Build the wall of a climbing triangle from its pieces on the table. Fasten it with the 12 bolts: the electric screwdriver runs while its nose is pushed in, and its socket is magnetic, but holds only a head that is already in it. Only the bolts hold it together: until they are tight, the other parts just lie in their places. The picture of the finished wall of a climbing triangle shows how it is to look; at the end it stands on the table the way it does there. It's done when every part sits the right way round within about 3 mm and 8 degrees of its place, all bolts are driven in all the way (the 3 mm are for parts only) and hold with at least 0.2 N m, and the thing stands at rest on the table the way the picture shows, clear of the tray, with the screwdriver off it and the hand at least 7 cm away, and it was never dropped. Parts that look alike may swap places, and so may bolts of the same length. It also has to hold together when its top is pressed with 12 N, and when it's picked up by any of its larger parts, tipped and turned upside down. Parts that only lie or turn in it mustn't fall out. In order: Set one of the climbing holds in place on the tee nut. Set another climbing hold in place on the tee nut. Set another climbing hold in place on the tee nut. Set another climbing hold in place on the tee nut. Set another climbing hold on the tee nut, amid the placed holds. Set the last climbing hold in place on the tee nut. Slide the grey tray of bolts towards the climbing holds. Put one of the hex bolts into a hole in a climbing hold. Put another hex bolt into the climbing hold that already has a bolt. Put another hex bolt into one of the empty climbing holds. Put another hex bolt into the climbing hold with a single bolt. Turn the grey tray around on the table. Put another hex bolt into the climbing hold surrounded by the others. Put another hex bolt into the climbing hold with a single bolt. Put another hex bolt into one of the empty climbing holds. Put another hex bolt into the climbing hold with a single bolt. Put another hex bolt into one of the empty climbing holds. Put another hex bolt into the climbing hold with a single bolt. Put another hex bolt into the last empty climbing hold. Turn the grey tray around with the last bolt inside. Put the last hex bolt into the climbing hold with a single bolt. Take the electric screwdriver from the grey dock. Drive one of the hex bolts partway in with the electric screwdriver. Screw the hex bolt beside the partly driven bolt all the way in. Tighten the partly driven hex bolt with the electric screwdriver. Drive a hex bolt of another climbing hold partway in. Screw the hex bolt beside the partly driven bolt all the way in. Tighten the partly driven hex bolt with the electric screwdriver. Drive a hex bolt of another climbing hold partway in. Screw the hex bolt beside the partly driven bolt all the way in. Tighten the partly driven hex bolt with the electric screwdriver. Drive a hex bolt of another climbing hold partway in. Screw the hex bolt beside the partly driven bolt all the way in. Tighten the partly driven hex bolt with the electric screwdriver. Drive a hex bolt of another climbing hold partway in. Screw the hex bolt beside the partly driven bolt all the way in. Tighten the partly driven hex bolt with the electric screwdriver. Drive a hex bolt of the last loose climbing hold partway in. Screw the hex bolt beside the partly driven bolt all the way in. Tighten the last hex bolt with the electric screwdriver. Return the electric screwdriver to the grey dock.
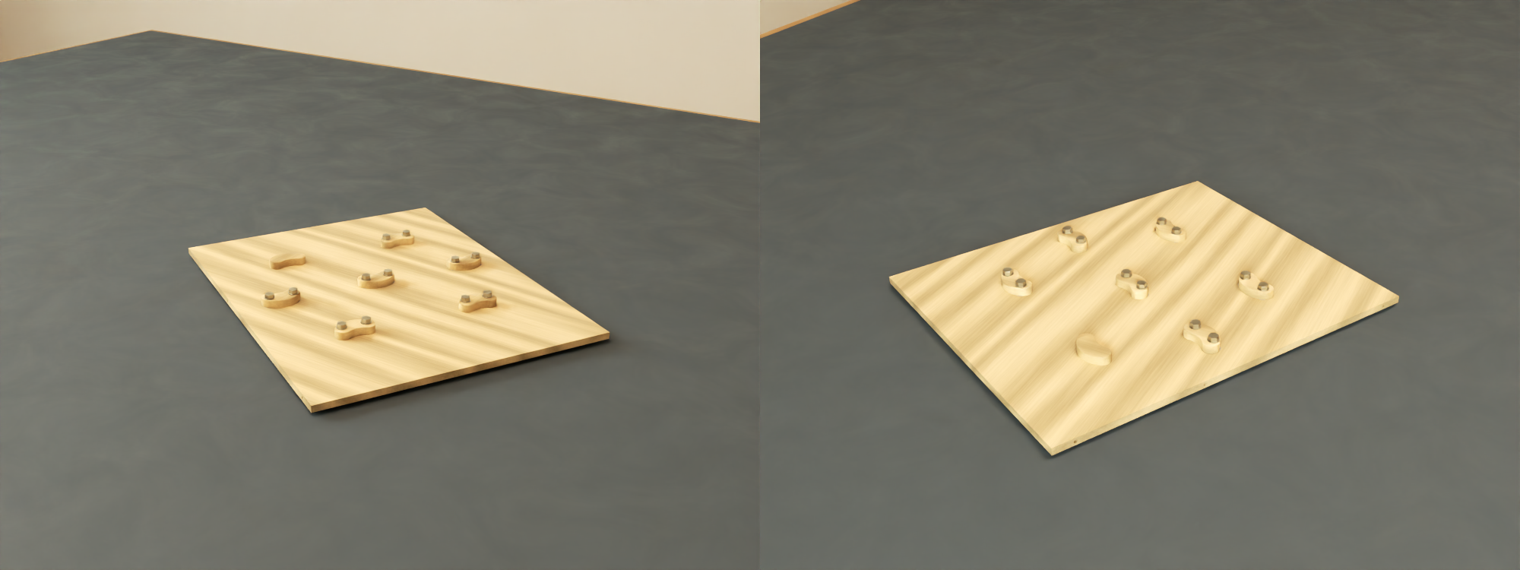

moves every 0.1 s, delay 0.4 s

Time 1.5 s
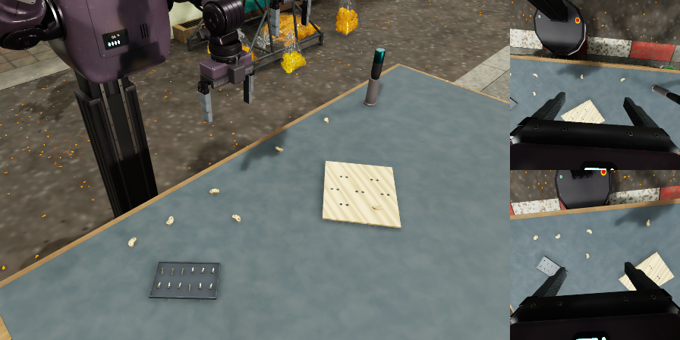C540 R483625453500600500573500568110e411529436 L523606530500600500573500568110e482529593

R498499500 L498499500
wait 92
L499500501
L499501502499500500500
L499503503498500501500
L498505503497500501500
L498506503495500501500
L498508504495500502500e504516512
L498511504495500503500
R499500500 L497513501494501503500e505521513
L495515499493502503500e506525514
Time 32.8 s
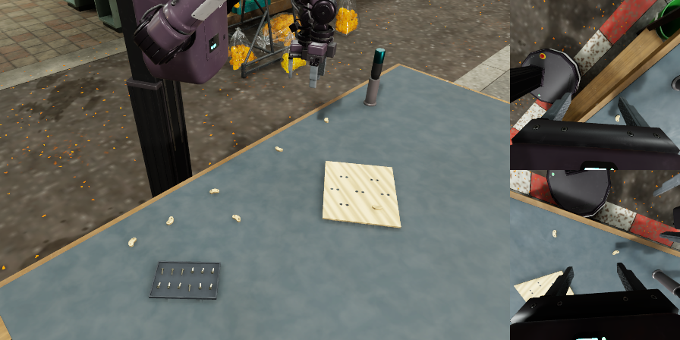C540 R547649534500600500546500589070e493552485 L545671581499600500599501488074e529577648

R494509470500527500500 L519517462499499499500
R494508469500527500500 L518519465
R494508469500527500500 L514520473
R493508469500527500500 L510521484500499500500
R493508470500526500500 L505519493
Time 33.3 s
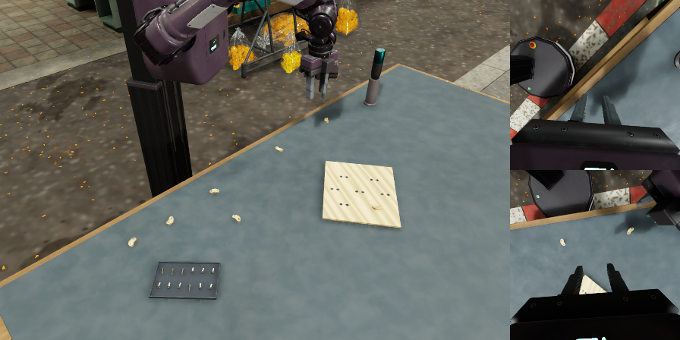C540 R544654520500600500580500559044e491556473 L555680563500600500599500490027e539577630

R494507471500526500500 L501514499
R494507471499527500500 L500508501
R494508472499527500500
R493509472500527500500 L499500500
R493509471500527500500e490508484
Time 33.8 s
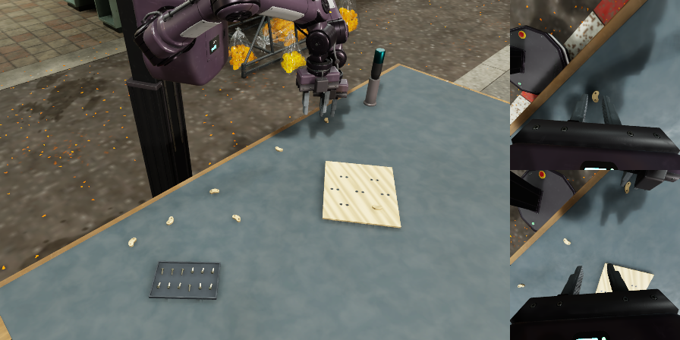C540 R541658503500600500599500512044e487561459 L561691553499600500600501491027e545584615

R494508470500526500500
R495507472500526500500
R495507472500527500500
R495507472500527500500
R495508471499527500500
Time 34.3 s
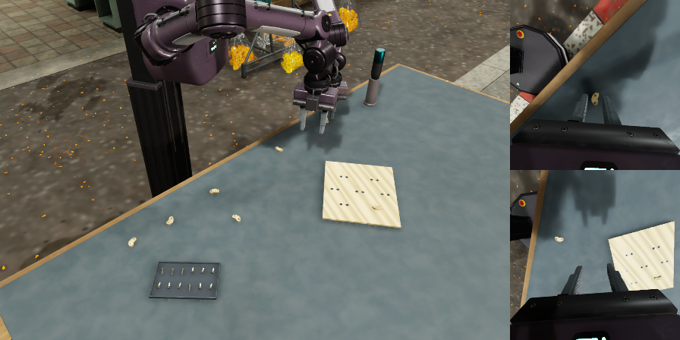C540 R538663487500600500592500461044e481566449 L561693553500600500600500491027e545585615

R495508470499526500500
R494509471500526500500
R494510471500527500500
R494509471500527500500e491508492
R495508472499527499500
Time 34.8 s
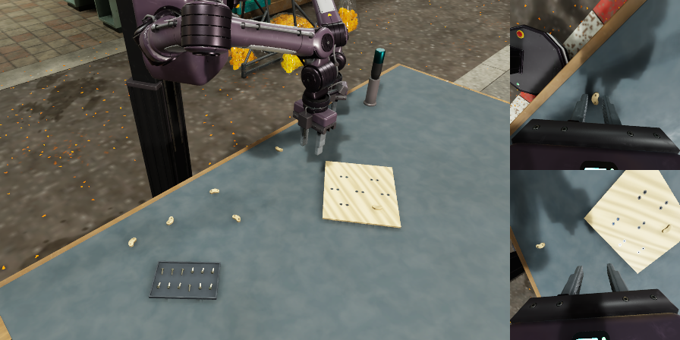C540 R536668471500600500560500420044e474572440 L561693553500600500600500491027e545585615

R495507472499527499500
R494508471500526500500
R494507472500525500500
R494505475500523500500
R495503481499518500500
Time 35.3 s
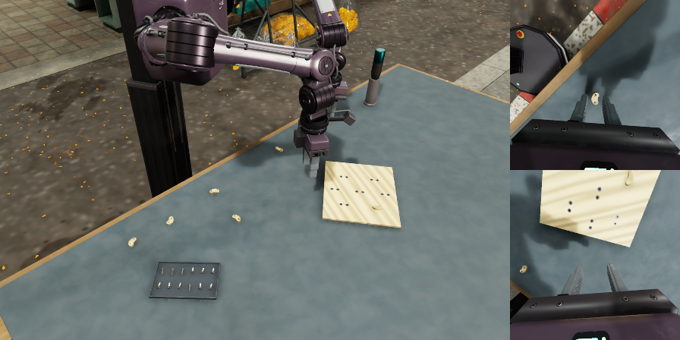C540 R534673454500600500513500401044e467577434 L561693553500600500600500491027e545585615

R497502488499512500500
R499501495500506500500
hold
hold
hold
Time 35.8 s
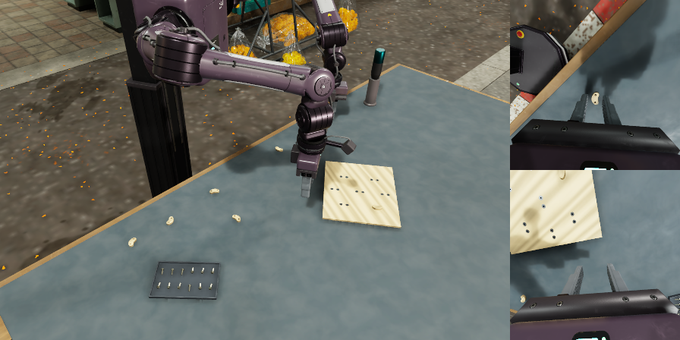C540 R531677440500600500470500405044e462582430 L561693553500600500600500491027e545585615

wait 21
L499500501
L499502500
L499504500500499500500
L500505500500498500500
L500505500
L499504500500499499500
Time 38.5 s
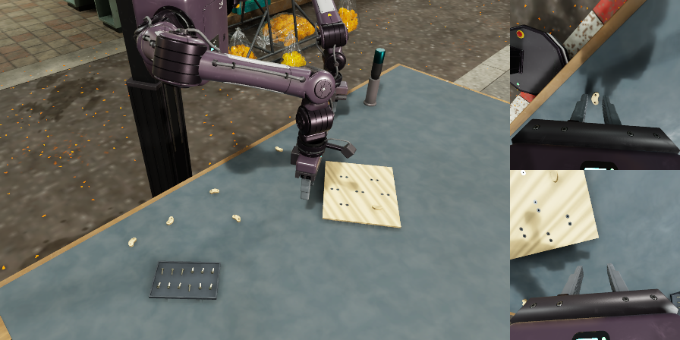C540 R531677440500600500468500405044e462582430 L561693553500600500600500491027e545585615

L499503500
hold
hold
hold
hold
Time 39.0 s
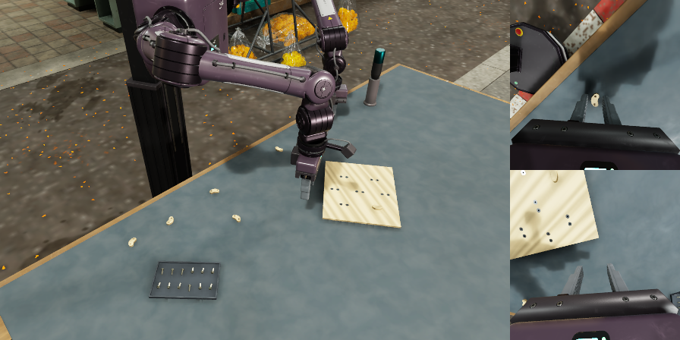C540 R531677440500600500468500405044e462582430 L561696552500600500600500493027e546587614

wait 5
L499500501
L499498501500499500497
hold
R499499501
L500499501
L500499501499500500497
hold
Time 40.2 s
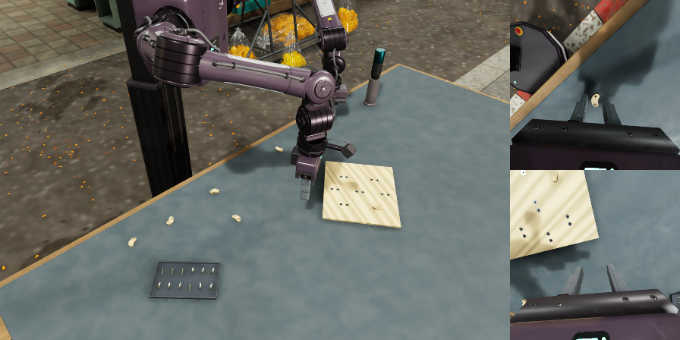C540 R531677440500600500468500405044e462582430 L561695552500600501600500494027e546587614

L499499501500500500497
hold
L499499501500500500497
hold
L500500501500500500497
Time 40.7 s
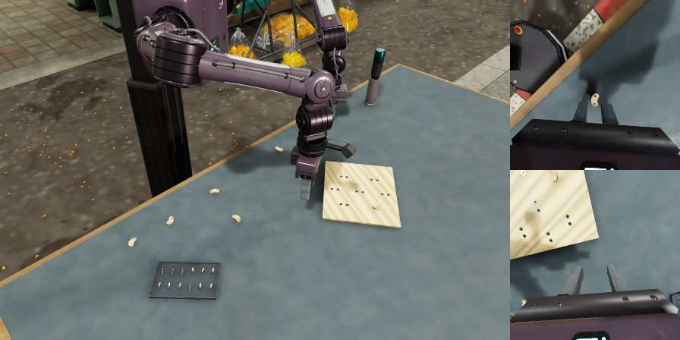C540 R531677440500600500468500405044e462582430 L561695552500600500600500494018e545587614

hold
L499500501500500500497
Le500498496
hold
hold
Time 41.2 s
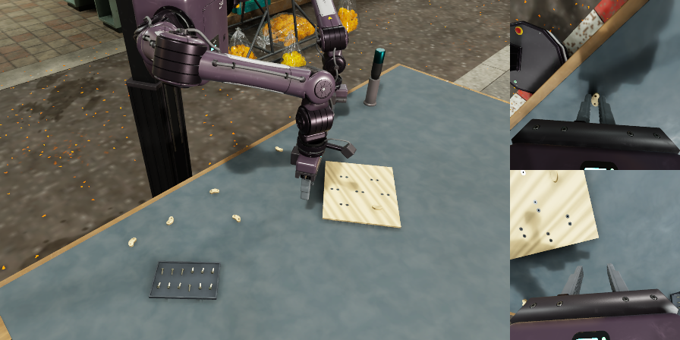C540 R531677440500600500468500405044e462582430 L561695552500600500600500494014e545587614

hold
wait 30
R499499501500501500500 L499498501
R500498503502502499500 L498492501
R501498505505505498500 L498484500499501500500
R502497509508508498500 L498475498497503500500
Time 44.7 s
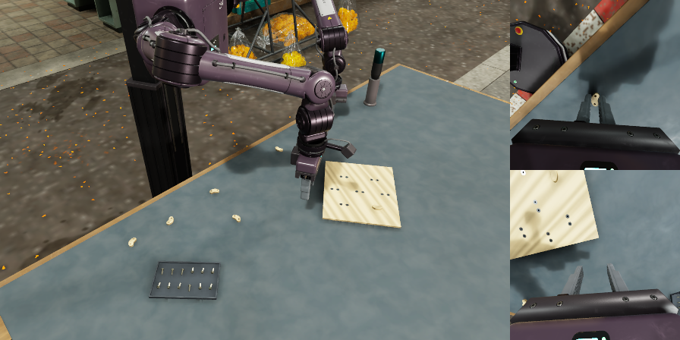C540 R531677440500600500468500405044e462582430 L561695552500600500600500494014e545586614

R504496512510511498500 L498472493495506501500
R505495515513513498500 L497479487491510502500
R505494516515514498500e493505497 L496487481488514503500
R506493517516515498500 L496490477485517503500e498501510
R506492517516515499500 L496490475483519502500
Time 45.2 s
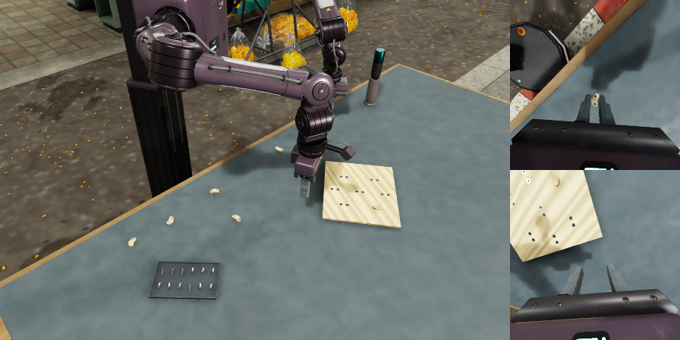C540 R532676442503600509460510409044e460584429 L560687551500600497600500491014e544583616

R506493518517515500500 L496490475482519500500
R506493518517514501500 L496491475481518499500
R506493518517514502500 L495490475481518498500
R506493518518514503500 L494490476481518497500
R505493517518513503500 L495489476480517496500
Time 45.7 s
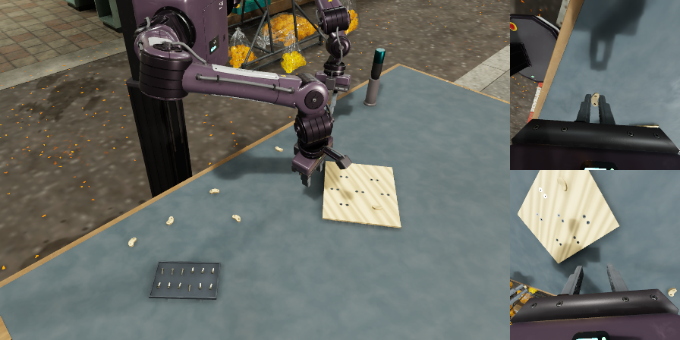C540 R536673451511593536437534430044e455587427 L559680539491596473592498462014e543582623

R505493516518512504500 L495489476480516495500
R505493516519512505500 L495488476480515494500e501510503
R506492516519511505500 L494488476480514493500
R506492517519510505500 L494489476479514492500
R505491517519510506500 L494489476478513491500
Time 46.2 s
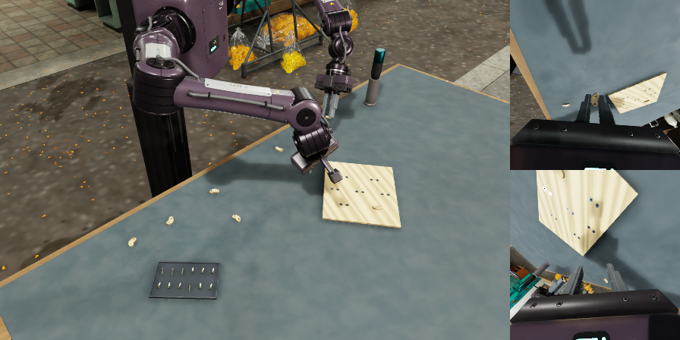C540 R540669461520575563419549467044e451595425 L556674523481580442571471436014e542589630

R505490516519509507500 L495489477478511491500
R506490515519508508500 L494488478479510490500
R506491515520507508500 L495488478479510489500
R505492515520506508500 L496487477478509489500
R504492515520505509500 L496487477477507488500e503519487
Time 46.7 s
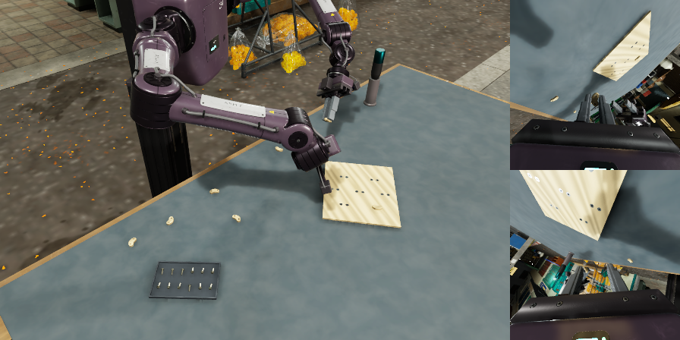C540 R543665470527552581410544501044e448602424 L553668509474556421547436439014e543597630

R504491515520505509500 L495487477477506488500
R505491514519504509500 L494487478478505488500
R504492513518503509500 L494487479479503488500
R504492512516502508500 L496488481480502488500
R503493509513501506500 L497491485483501490500
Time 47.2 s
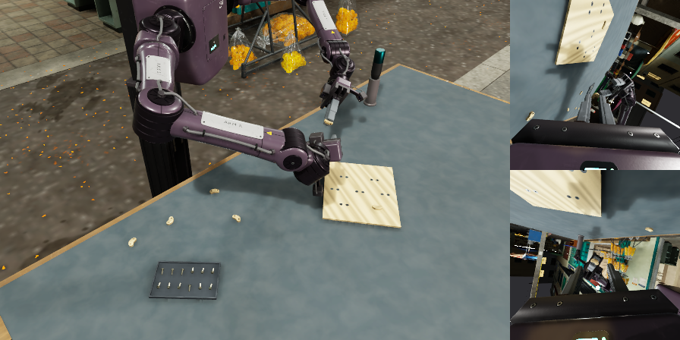C540 R546661477529526592406525523044e448609425 L552662498470529409524410463014e544605626

R502495506509500504500 L498494491489500494500
R500497505506500502500 L498496496494500497500
L498498499497500499500
R499499502
hold
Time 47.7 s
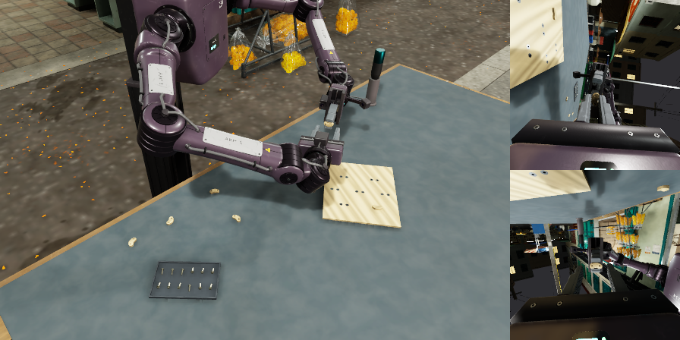C540 R549657482531503595405503531044e448620427 L550657487469503405502400496014e544616618

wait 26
R500498503
R501497507500500501500
R502496510
R502496510500501501500
R501497507
